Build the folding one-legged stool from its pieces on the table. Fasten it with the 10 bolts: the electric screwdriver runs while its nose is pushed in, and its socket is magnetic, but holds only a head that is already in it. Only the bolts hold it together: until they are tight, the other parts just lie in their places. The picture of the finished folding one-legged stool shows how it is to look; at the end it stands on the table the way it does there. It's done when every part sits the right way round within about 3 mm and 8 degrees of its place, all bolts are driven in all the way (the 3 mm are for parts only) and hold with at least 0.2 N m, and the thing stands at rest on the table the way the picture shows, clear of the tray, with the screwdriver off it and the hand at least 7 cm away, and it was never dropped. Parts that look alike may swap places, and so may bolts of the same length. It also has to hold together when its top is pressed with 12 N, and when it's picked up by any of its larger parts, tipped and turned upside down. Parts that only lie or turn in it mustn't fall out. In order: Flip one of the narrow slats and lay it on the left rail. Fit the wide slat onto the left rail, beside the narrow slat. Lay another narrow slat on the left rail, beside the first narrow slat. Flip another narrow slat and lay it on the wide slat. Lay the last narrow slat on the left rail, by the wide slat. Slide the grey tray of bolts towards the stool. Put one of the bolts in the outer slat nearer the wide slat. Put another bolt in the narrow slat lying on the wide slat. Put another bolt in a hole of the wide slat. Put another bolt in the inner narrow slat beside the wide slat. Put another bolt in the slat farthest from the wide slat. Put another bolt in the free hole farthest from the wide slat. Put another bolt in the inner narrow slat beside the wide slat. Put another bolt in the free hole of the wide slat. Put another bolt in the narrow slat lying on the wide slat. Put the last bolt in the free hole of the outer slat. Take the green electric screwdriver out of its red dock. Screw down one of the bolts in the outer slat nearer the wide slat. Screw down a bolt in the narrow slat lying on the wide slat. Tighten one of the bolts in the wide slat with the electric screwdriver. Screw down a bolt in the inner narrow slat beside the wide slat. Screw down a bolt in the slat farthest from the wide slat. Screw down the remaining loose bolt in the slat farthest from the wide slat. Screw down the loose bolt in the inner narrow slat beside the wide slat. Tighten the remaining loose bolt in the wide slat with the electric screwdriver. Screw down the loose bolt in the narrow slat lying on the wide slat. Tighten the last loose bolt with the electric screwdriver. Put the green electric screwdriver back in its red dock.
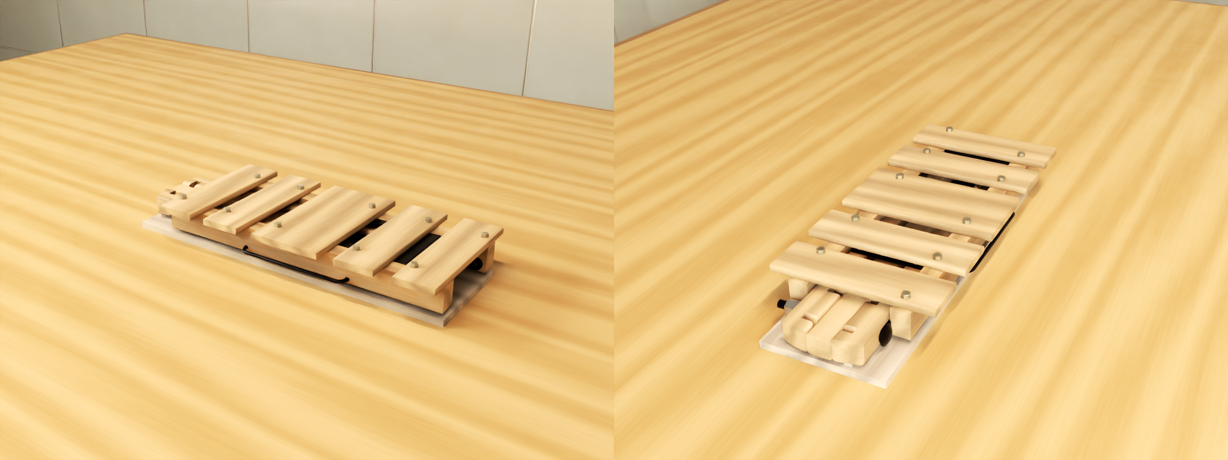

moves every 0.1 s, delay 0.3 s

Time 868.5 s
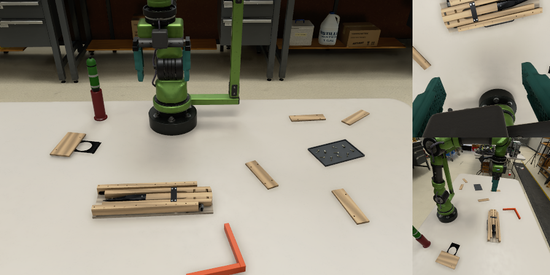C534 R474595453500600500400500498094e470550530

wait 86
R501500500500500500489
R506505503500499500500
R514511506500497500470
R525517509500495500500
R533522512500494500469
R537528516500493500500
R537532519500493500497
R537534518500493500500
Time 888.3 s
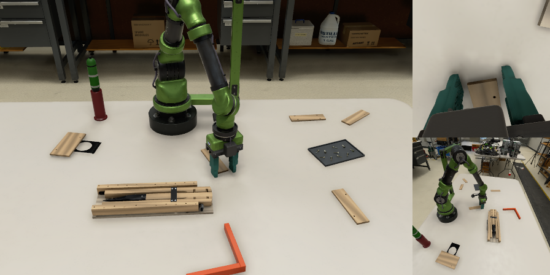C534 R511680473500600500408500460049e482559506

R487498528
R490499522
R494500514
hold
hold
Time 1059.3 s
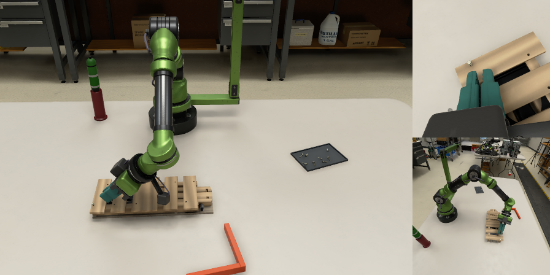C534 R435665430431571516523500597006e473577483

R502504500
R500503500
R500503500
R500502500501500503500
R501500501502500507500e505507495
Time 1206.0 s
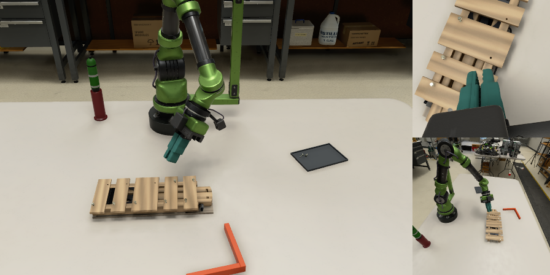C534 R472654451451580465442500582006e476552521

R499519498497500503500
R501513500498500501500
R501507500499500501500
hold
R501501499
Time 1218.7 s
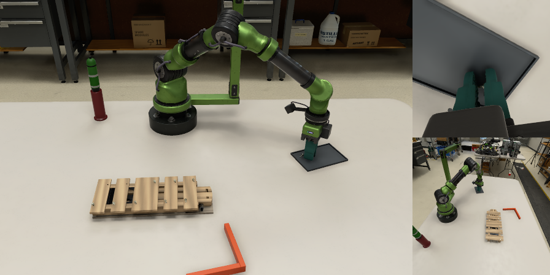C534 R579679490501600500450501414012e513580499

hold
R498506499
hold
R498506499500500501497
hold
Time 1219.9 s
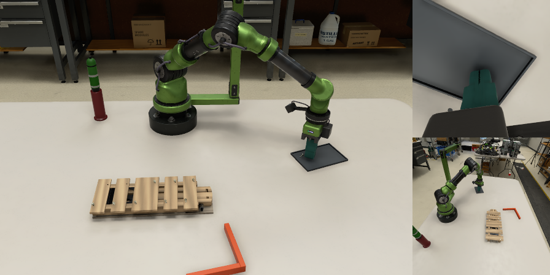C534 R579678490500600500449500414000e513581498

hold
hold
hold
hold
hold
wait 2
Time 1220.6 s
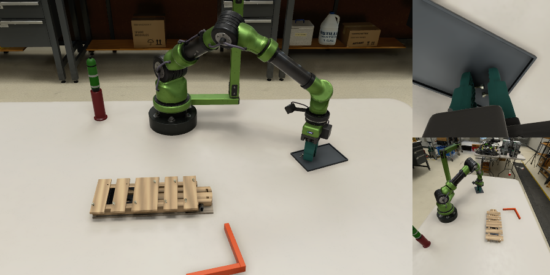C534 R579679490500600500449500414020e513581498

hold
hold
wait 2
R499502501
R498495501
R500489500
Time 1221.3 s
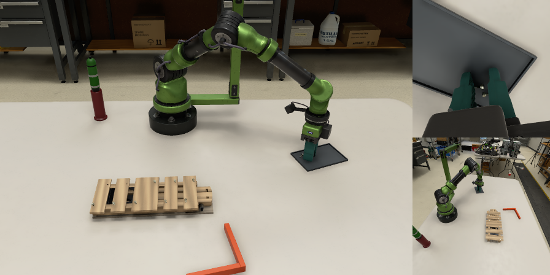C534 R579679490500600500449500414020e513581498

R503486498
R504489498
R503494499
R501497499
hold
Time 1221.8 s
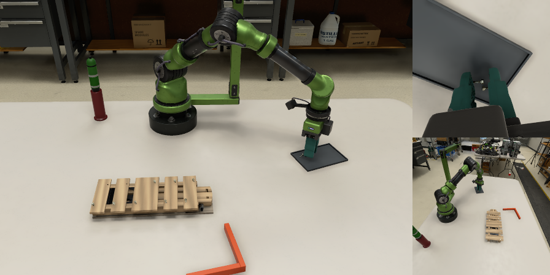C534 R579675489500600500449500414020e512579499

hold
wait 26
R499504501
R496510501500499500500
R496513501500498500500
R498510501
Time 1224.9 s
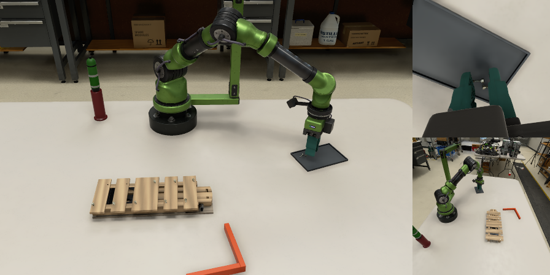C534 R580674489500600500449500414020e512579499

R499508501
R500508500
R500506500
R500506500500500500497
hold
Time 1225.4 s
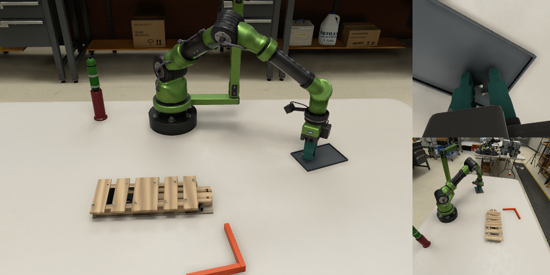C534 R579679490500600500451500413020e513580498

R499506501500500501497
hold
R498506499500500500497
hold
R498506499499500501497
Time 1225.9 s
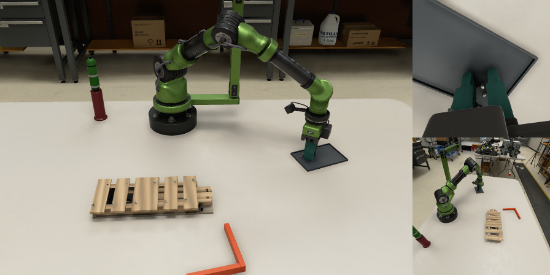C534 R579679490500600500451500413017e513581498

hold
R497506498499500501497
hold
R497506498500501500497
hold
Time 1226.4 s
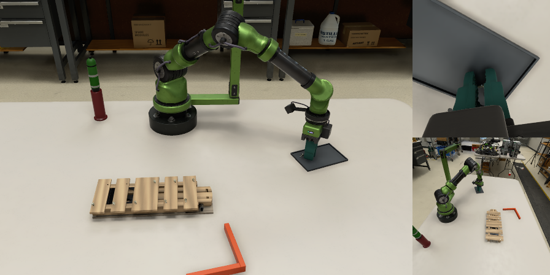C534 R579679490500600500451500413011e513581498

R498506499499500501500
hold
hold
hold
hold
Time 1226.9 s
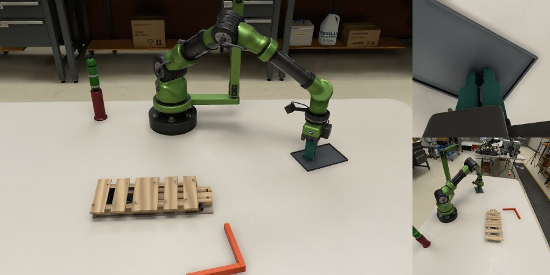C534 R579679490500600500451500413008e513581498

R498506499500500500497
hold
hold
hold
hold
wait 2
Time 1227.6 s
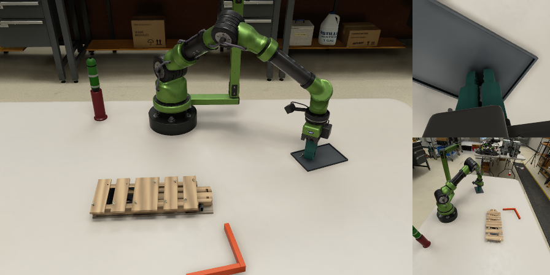C534 R579678490501600500451500413006e513581498

hold
hold
hold
hold
hold
R498507501500500500517
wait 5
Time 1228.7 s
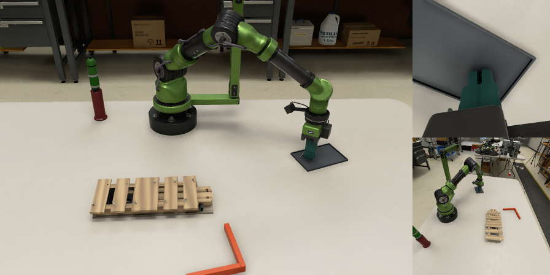C534 R579678489501600499451500413004e513580498

hold
hold
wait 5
R500501502
R500494502
R502488500
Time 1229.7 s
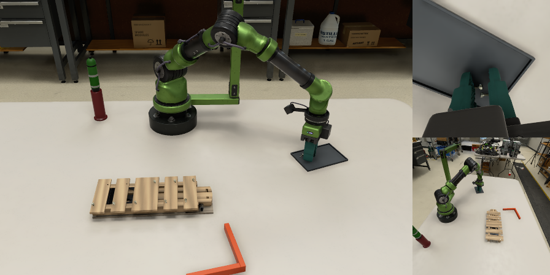C534 R579679489501600499451500413020e513580498

R504486498
R503490498
R502494499
hold
hold
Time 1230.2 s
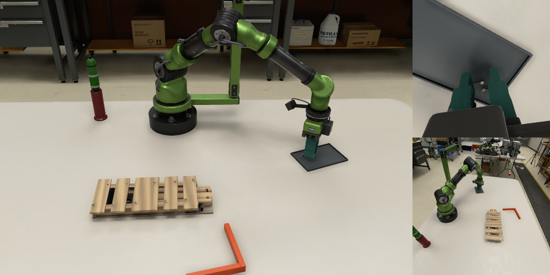C534 R580675489501600500451500413021e512579499

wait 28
R500501500
R498507501
R496513502
R496512501
R497508500
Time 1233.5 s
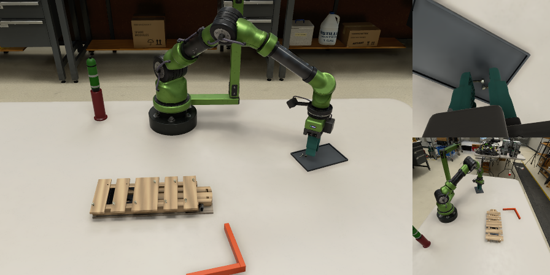C534 R580674489501600500451500413021e512579499

R498507499
R499507499
R500505499
R499505499500499501497
R499505500
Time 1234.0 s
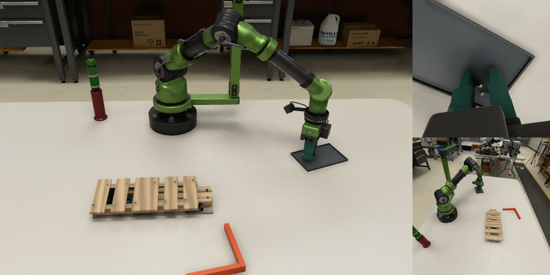C534 R579679489501600500451500413021e513580498

hold
hold
hold
R498505499500500500497
hold
